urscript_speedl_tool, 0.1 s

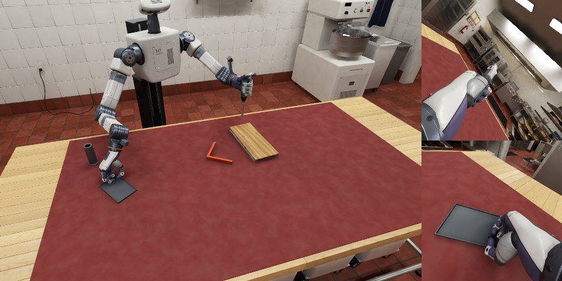R -432 834 825, 28 94 -22, -75 7 -65, 1, tips 18 35 107, 18 59 107, 7 44 74, -10 41 66, -22 39 59. L 149 501 1087, -21 -5 -98, -98 6 20, 0, tips 66 -95 79, 22 -45 77, 5 -42 76, -11 -39 75, -29 -45 76. Base. Camera 833, 0 59 81, 100 0 0

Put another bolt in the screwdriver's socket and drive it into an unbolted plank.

speedl(in_tool([0.000, 0.000, 0.000, 0.00, 0.00, 0.00]), a=5) # right
rq_move(252) # right
set_thumb([0.004, 0.006, -0.012]) # right
set_index([0.000, 0.000, 0.000]) # right
set_middle([0.000, 0.000, 0.000]) # right
set_ring([0.000, 0.000, 0.000]) # right
set_little([0.000, 0.000, 0.000]) # right
speedl(in_tool([0.000, 0.000, 0.000, 0.00, 0.00, 0.00]), a=5) # left
rq_move(255) # left
set_thumb([0.000, 0.000, 0.000]) # left
set_index([0.000, 0.000, 0.000]) # left
set_middle([0.000, 0.000, 0.000]) # left
set_ring([0.000, 0.000, 0.000]) # left
set_little([0.000, 0.000, 0.000]) # left
set_base([0.000, 0.000, 0.00])
